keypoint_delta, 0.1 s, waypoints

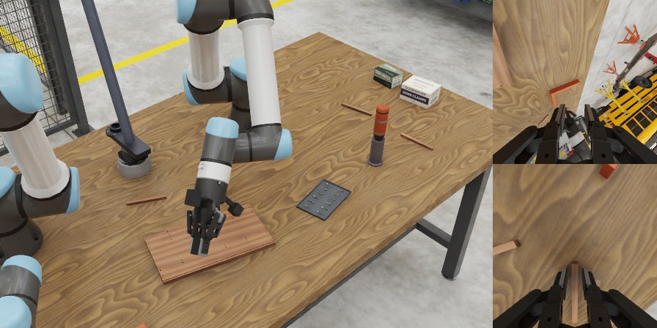R -440 1113 619, 0 100 0, 94 0 -34, 22. L -130 976 920, -20 65 -73, 61 -51 -61, 30. Camera 1140, -2 63 78, 100 2 0

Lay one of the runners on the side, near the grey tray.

R501500499519500494477500510 L501500500499499500498499500
